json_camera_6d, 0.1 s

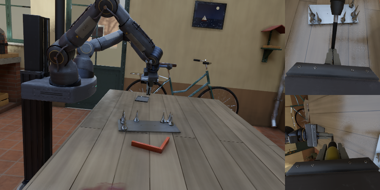R 47 -76 1220, -5 52 85, 8 85 -52, 35. L 37 -13 1342, -9 91 -40, -99 -10 0, 2. Base. Camera 415, 9 -97 -23
{"right": {"position": [0.047, -0.076, 1.220], "rotation": [0.996, -0.042, 0.085, 0.079, 0.853, -0.516], "gripper": 0.035}, "left": {"position": [0.037, -0.013, 1.342], "rotation": [0.043, -0.401, -0.915, -0.995, -0.100, -0.003], "gripper": 0.002}, "base": [0.000, 0.000, 0.000]}

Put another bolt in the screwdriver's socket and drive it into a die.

{"right": {"position": [0.047, -0.075, 1.221], "rotation": [0.995, -0.041, 0.086, 0.080, 0.852, -0.518], "gripper": 0.000}, "left": {"position": [0.038, -0.013, 1.341], "rotation": [0.043, -0.409, -0.912, -0.995, -0.100, -0.003], "gripper": 0.016}, "base": [0.000, 0.000, 0.000]}
